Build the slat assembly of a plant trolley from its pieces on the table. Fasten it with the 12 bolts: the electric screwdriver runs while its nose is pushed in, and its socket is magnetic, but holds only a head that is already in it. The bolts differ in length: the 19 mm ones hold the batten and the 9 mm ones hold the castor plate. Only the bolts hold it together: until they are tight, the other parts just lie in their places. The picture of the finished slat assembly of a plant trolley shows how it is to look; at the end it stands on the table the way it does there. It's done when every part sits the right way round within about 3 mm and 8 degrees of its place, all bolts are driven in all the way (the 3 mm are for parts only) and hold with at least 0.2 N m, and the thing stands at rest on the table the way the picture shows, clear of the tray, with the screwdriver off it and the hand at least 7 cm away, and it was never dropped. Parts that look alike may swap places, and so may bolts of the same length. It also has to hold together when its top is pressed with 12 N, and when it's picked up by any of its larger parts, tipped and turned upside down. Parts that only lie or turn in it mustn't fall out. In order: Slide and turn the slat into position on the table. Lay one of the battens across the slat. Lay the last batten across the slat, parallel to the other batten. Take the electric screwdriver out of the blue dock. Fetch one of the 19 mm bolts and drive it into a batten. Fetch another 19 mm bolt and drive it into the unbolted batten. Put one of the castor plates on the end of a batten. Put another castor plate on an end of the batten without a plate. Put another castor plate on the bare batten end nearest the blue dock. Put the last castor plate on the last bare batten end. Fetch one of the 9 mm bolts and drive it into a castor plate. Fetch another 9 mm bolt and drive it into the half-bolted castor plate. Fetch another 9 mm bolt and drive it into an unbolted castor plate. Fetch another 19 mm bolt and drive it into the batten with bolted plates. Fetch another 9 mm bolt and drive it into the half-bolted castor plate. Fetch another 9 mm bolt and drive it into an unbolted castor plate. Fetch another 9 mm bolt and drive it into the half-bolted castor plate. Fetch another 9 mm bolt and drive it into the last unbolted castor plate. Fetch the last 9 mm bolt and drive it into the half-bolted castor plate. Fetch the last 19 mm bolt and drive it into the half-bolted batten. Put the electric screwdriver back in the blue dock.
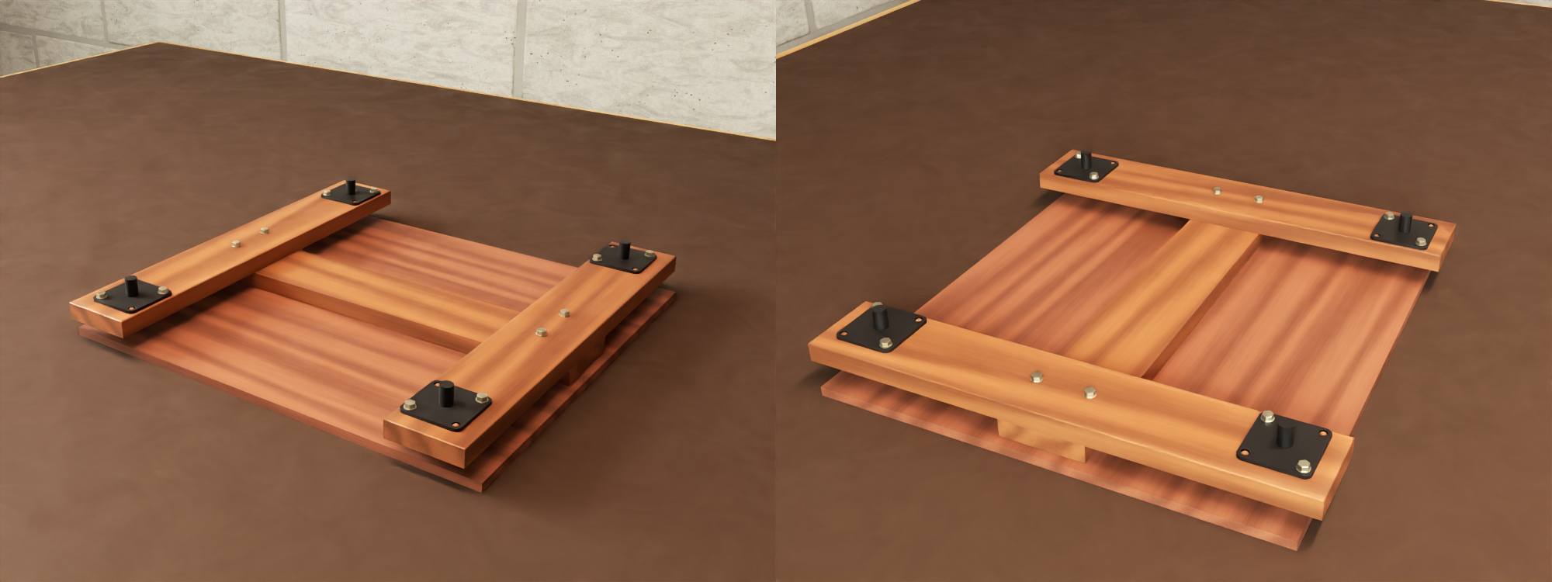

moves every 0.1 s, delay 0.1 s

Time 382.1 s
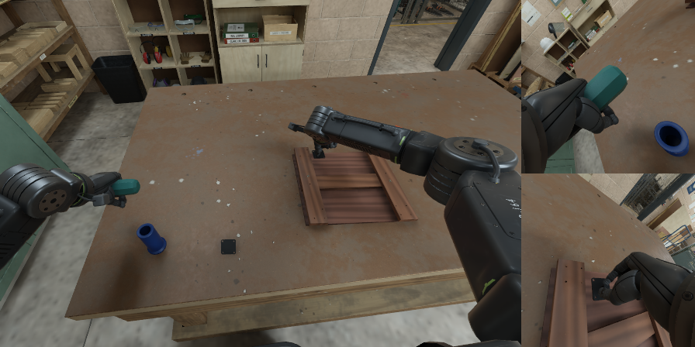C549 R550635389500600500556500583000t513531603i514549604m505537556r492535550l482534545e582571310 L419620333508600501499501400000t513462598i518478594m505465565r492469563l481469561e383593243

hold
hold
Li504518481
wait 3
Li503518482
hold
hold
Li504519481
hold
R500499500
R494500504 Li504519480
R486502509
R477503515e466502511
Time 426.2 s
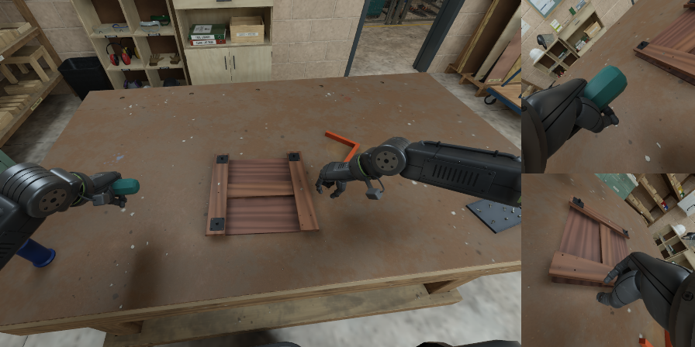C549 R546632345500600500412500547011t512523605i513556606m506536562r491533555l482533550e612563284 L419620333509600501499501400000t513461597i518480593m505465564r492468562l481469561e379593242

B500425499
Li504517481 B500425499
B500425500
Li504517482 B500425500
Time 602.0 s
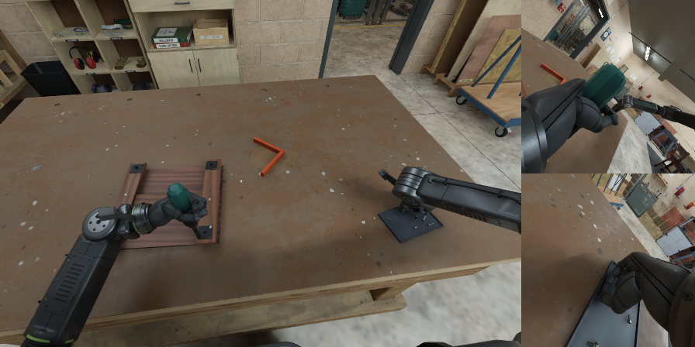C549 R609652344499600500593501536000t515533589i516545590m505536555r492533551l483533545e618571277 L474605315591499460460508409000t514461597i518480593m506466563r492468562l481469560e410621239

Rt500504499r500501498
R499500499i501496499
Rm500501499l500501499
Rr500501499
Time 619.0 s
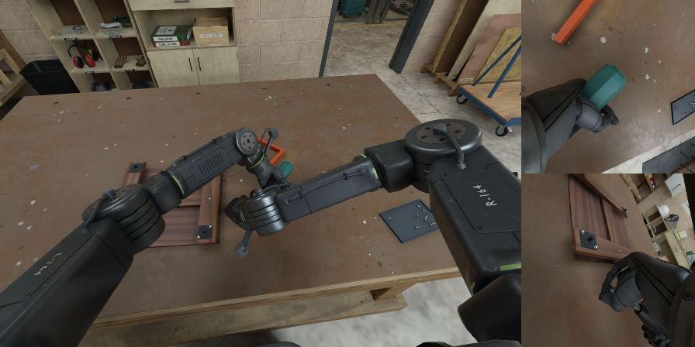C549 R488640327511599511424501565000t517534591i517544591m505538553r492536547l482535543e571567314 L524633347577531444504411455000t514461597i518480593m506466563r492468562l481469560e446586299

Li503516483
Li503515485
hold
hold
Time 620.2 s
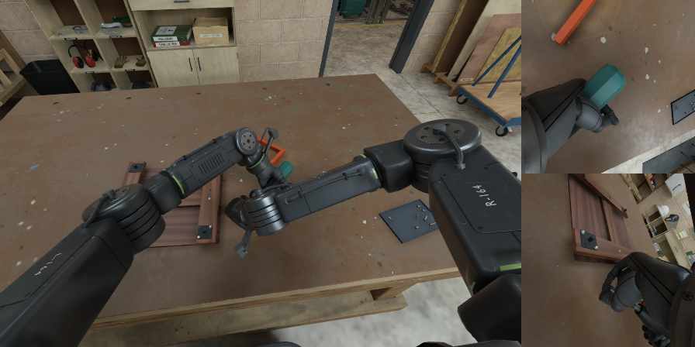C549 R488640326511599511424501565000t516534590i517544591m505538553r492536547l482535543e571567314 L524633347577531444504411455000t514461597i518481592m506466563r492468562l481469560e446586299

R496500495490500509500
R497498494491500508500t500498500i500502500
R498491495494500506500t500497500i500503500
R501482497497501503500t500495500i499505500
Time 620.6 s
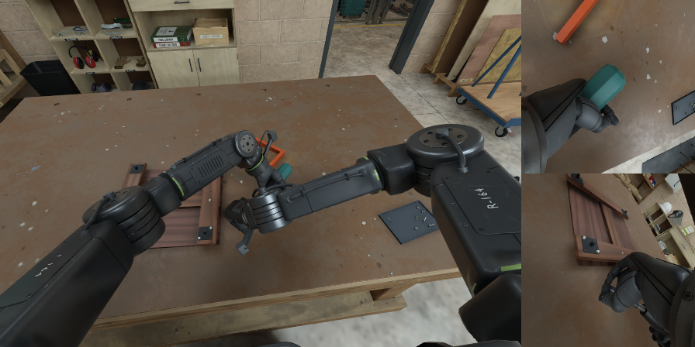C549 R487641325504600502424501565000t516533591i516545591m505538553r492536547l482535543e573568314 L523635347577531445504410456000t514461597i518481592m506466563r492468562l481469560e446587299

R510480499499507502500i499505500m500499504r500499504l500500502
R521483499500513501500t499497500m500500505r500499503l500498504 L499497499i503516484
R531490499500520500500m500500505r500498506l500499503e523499492 L495494502503499500500
R536494500500523500500t499499500m500500505l501498504 L489489506506497499500
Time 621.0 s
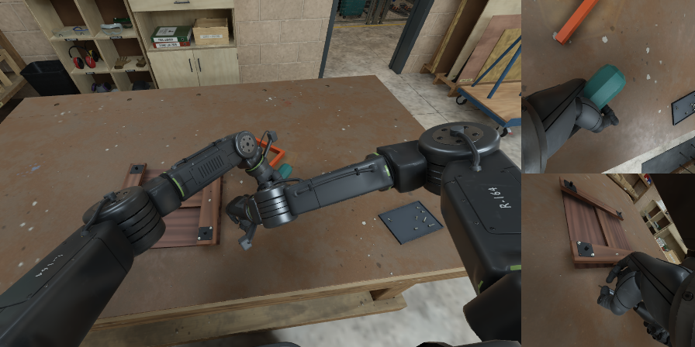C549 R489636324500600500428500569003t516529591i515550591m505537556r492535550l482535545e577567313 L523635347578531445504410456000t514461597i518481592m506466563r492468562l481469560e446587299

R539497501500525499500m500500504r500499504l501499503 L480482513511495497500i504517481
R540498502500526499500i500501500m500499504 L471475519515493496500
R541499502500527499500m500500502r500500502 L464469524518491494500i504517482
R541499501500526500500l500500501e523503487 L460465526521490493500i503516484
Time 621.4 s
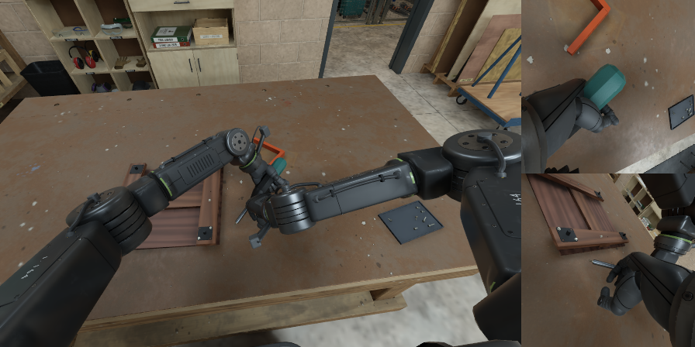C549 R501635325500600499448501585004t515528591i515551591m505537561r492534555l482533549e585567309 L519631351581534451504415448000t514461597i519481592m506466563r492468562l481469560e438587298

R541499500500526501500m500500501 L458464525522489493500
R541499501499526502500 L457464524522489493500i503517482
R541499501499526503500 L457466522522489492500i504518481e458499484
R542501500498526503500 L458468520522489492500
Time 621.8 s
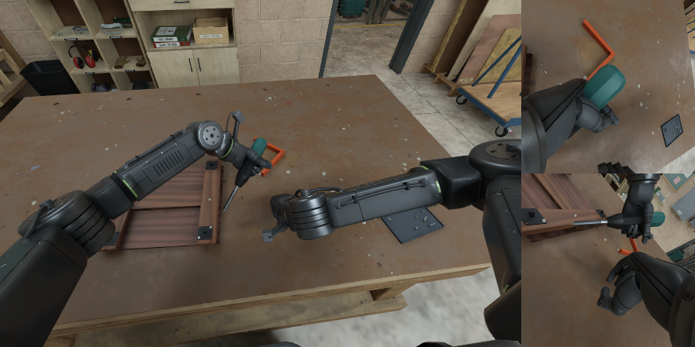C549 R514634326499600499474501597004t515527591i515552591m505536562r492534556l482533550e594568304 L507620361588536469505429430000t513461597i518480593m506466563r492468562l481469560e424586295

R542501500498526504500 L457470519522488492500
R542501499498526504500e525498480 L456472517522488492500
R541500500498526504500 L455475515522489492500
R541501500498525504500 L455476513522489492500i503517482
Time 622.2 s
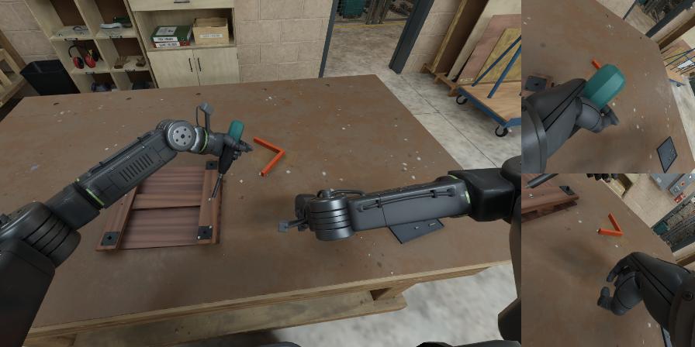C549 R527634326493600498502502600004t515527591i515552591m505536563r492534556l482533550e602568297 L494610368594533489509446416000t513461597i519480592m506466563r492468562l481469560e412586290

R541501500497525504500 L455478511523489493500t507485494e476507476
R541502501497525504500 L456481509522488493500
R541502501496526504500 L456483507522488493500i504517482
R541502502496526504500 L456485507522488492500
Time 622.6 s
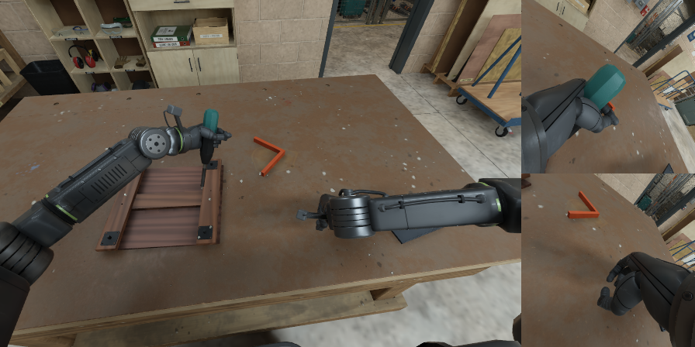C549 R539635326488599497529506596004t515527591i515552591m505536563r492534556l482533550e610567290 L480603374597525507515467407000t513461597i518480592m506466563r492468562l481469560e403589282

R541502502495526504500 L456487506522489492500t508485493
R541502502495525505500 L457489504522489492500
R541502501495525505500 L458492503521489493500
R541502501496525505500 L460494502520489493500
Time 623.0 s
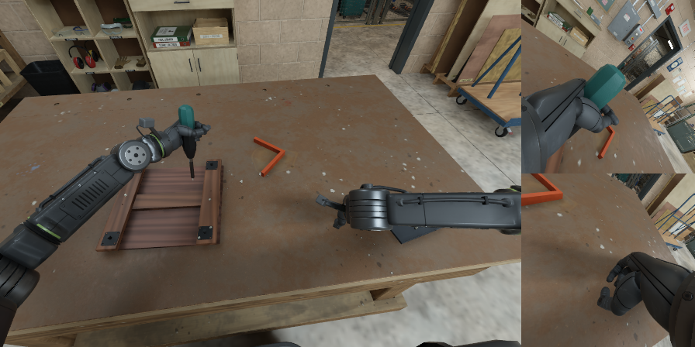C549 R552636327482598497554513583004t515527591i515552591m505536563r492534556l482533550e615566283 L466598377597512523524488404000t513461597i519480592m506466563r492468562l481469560e400595274

R541503500498525504500 L466496501517491494500
R541503500500525504500 L474498499513493495500i503516483
R541503500502525505500 L484499498508495497500
R540502501503525505500
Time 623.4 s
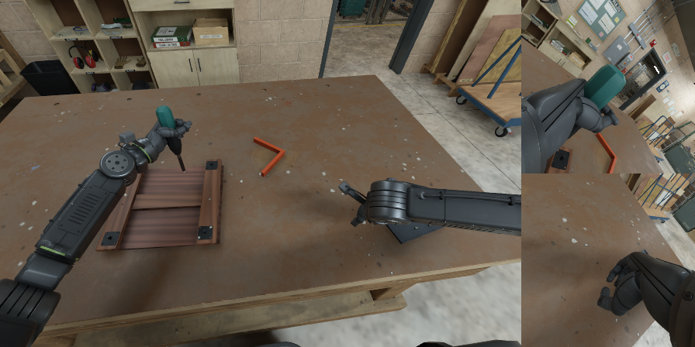C549 R565637328476597499573519565004t515527591i515552591m505536563r492534556l482533550e620564276 L455596378594500534534505406000t513461597i519481592m506466563r492468562l481469560e406606268

R540502501504525505500
R540502500504526505500 L500499499
R539503500504526504500 Lt507486494
R539503499504526503500
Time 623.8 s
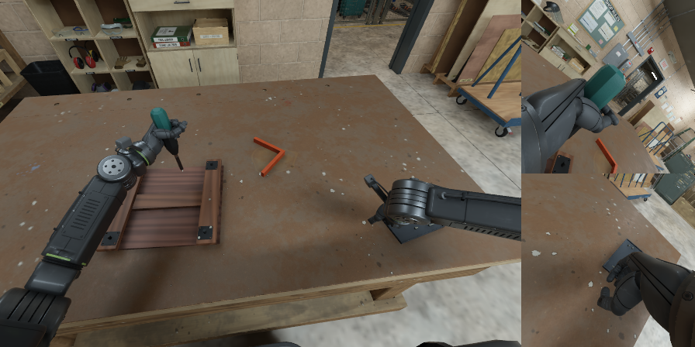C549 R577638328471595510587522544004t515527591i515552591m505536563r492534556l482533550e623562268 L453596378593497536536508407000t513461597i519481592m506466563r492468562l481469560e408609267

R539503500501525501500 Li503516483
R539503500499525499500
R537503501495524496500
R535504500492523493500e495498515
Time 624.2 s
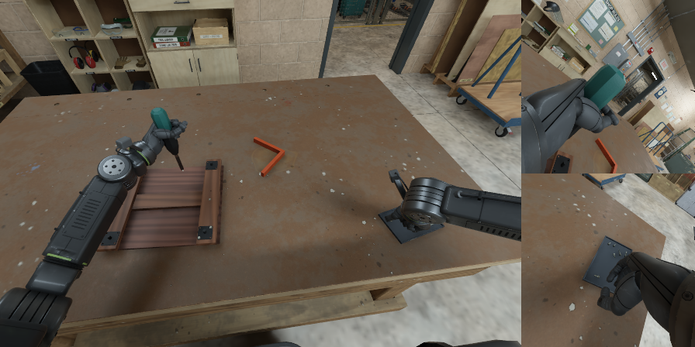C549 R590639329473594520595523519004t515527591i515552591m505536563r492534556l482533550e625561264 L453596378593497536536507407000t513461597i518481592m506466563r492468562l481469560e409609267

R531504501490521492500e492490525
R530503501489520492500e489481531
R531502501489520491500e486477535 Le499500502
R533502501488520491500e483476536
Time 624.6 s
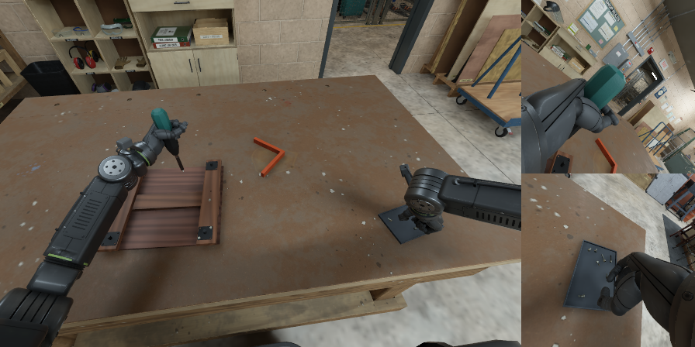C549 R601642329484597516598518493004t515527591i515552591m505536563r492534556l482533550e623559269 L453597378593497536536507407000t513461597i519481592m506466563r492468562l481469560e409610267

R534502502488520490500e481480536 Le496501502
R532501502489520491500e480483535
R526503502491517492500 Li503516484
R518508501494512494500
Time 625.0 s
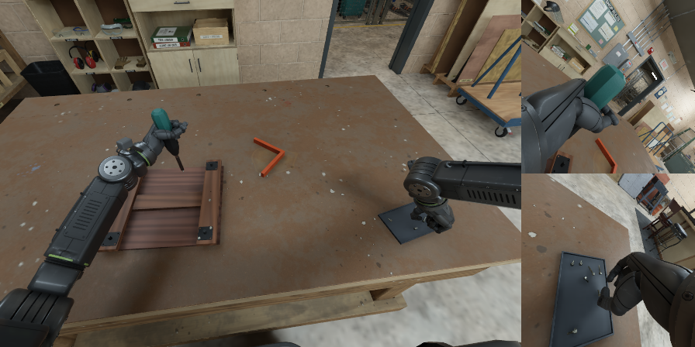C549 R611643329495600505595507471004t515527591i515552591m505536563r492534556l482533550e618553280 L453597378593497536536507407000t513461597i519481591m506466563r492468562l481469560e409610267

R510510499
R504508499 Li504518481
hold
hold
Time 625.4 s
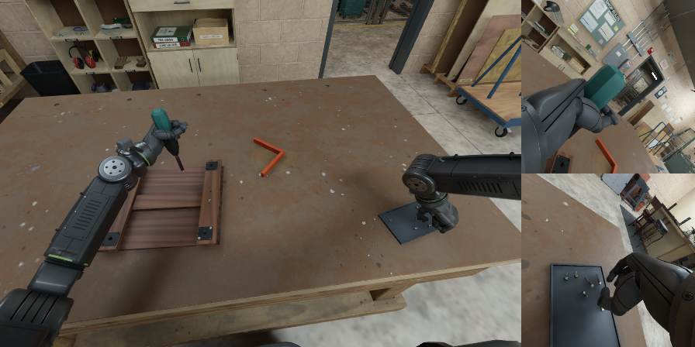C549 R616646329500600500592500461004t515527591i515552591m505536563r492534556l482533550e615553285 L453597378593497536536507407000t513461597i518480593m506466563r492468562l481469560e409610266

hold
hold
hold
hold
Li504516482
Li503516483
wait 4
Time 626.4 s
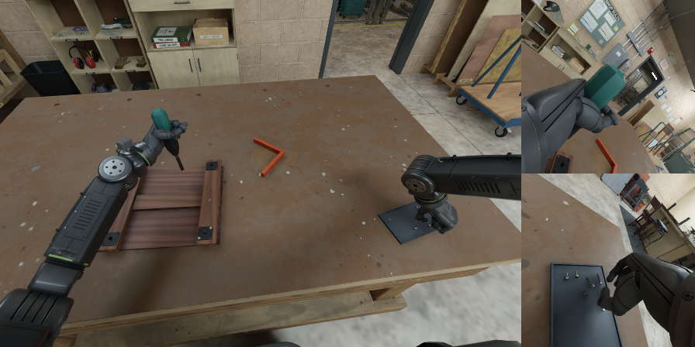C549 R616646329500600500592500461004t515527591i515552591m505536563r492534556l482533550e615553285 L453597378593497536536507407000t513461597i518481592m506466563r492468562l481469560e409610266

Li504517482
hold
hold
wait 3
L505499502e501500506
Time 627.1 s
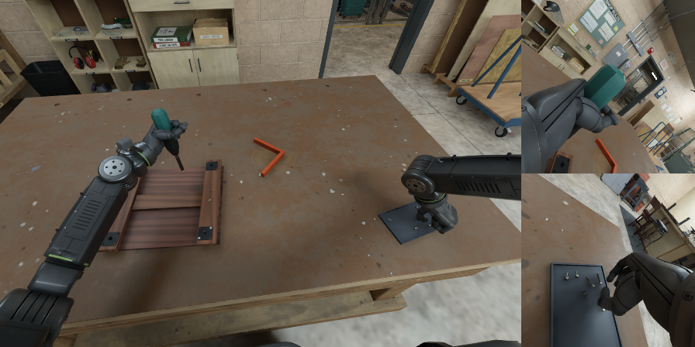C549 R616646329500600500592500461004t515527591i515552591m505536563r492534556l482533550e615553285 L453597378593497536536507407000t513461597i519480592m506466563r492468562l481469560e409610266

Re497498504 L513500507i503516483
L527501515t508485494e515498520
R500499499 L539500522
L548500526
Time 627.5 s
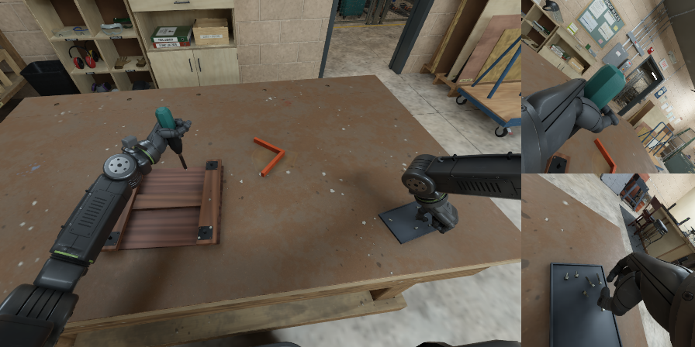C549 R616646330500600500592500461004t515527591i515552591m505536563r492534556l482533550e615552286 L456597380593497536536508407000t513461597i519480592m506466563r492468562l481469560e411610269

L551500528i504517482
L544501524
L534503519
L521505512
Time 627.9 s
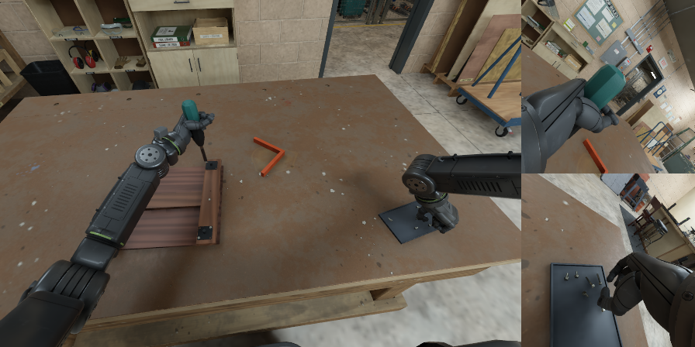C549 R616646329500600500592500461004t515527591i515552591m505536563r492534556l482533550e614552285 L471597389593496536536508407000t513462597i519480592m506466563r492468562l481469560e422608278

L511508506499500501500
L504507502
Lt508484493i503516483
hold
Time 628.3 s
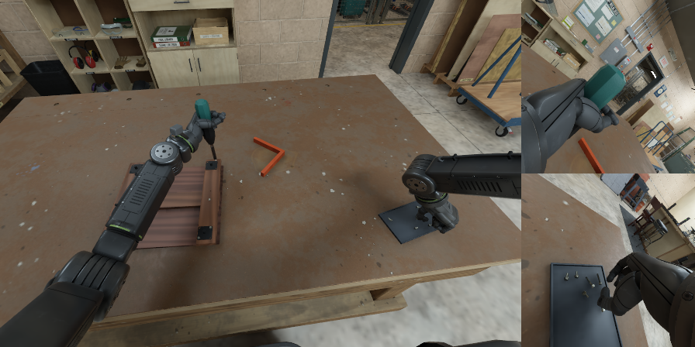C549 R616646329500600500592500461004t515527591i515552591m505536563r492534556l482533550e614552285 L476600392593497536536507407000t513462597i519481592m506466563r492468562l481469560e429608281

Li503516483
hold
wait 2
L499500499
L499503499
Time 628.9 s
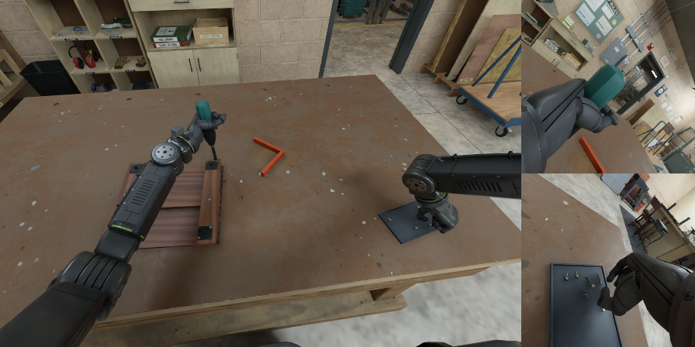C549 R616646329500600500592500461004t515527591i515552591m505536563r492534556l482533550e614552285 L476600392593497536536507407000t513462597i519480592m506466563r492468562l481469560e429608281

L498506499
L498508499
L499509499
L500510499i503516484
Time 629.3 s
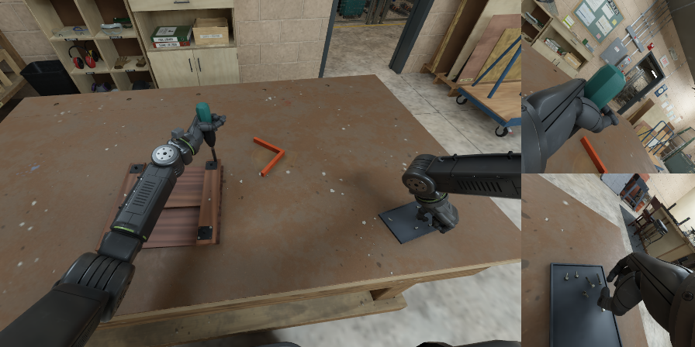C549 R616646329500600500592500461004t515527591i515552591m505536563r492534556l482533550e614552286 L476602392593497536536507407000t513462597i519481592m506466563r492468562l481469560e431609281

L501511500
L500507500
Li504517481
L498505499
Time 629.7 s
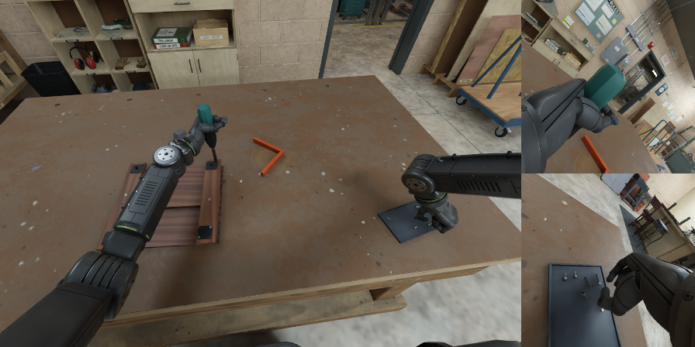C549 R616646330500600500592500461004t515527591i515552591m505536563r492534556l482533550e614552287 L476604393593499536536507407000t513461597i518480593m506466563r492468562l481469560e432609282

L498504499
L498504499i503516484
L498503499
hold
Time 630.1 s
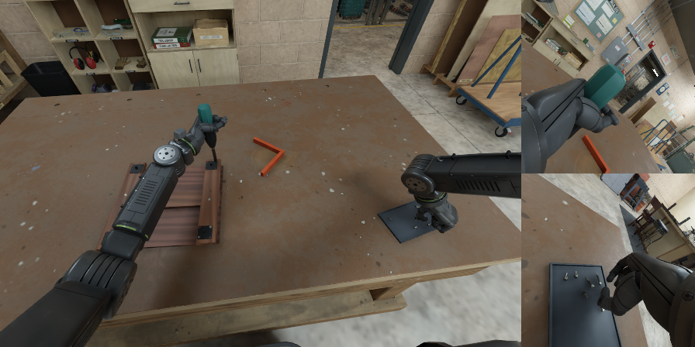C549 R616646330500600500592500461004t515527591i515552591m505536563r492534556l482533550e614552287 L477604393593499536536507407000t514462597i519480592m506466563r492468562l481469560e431609282

L498503498i504517481
L498502497501500499500
hold
Li503516484
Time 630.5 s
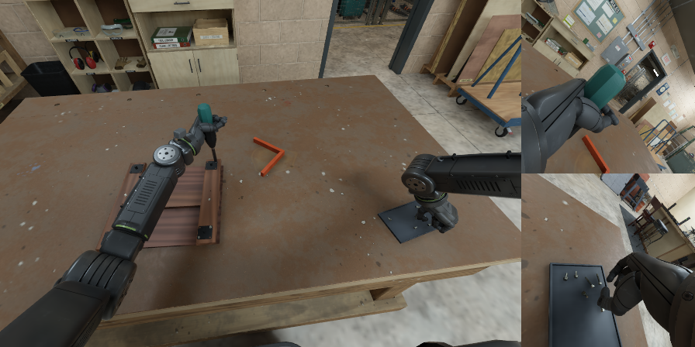C549 R616646330500600500592500461004t515527591i515552591m505536563r492534556l482533550e614552287 L476603393593499536536507407000t514462597i519481592m506466563r492468562l481469560e431609282

L499503497
hold
L500503498i504517482
L500503499i504517481
